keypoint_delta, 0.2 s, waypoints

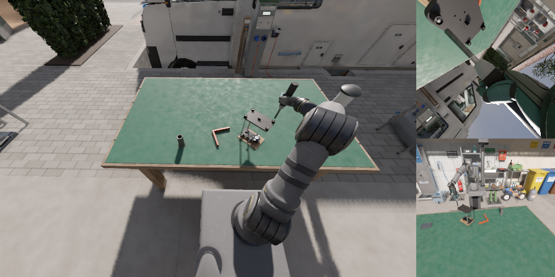R 393 445 592, 30 12 95, -95 14 28, 0, tips 30 52 87, 16 29 62, 5 28 61. Base. Head 1 55. Camera 799, 0 82 57, 100 0 0

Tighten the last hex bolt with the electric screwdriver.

R498499498500501500500501500t498510493i501510482m500510485 B500500500
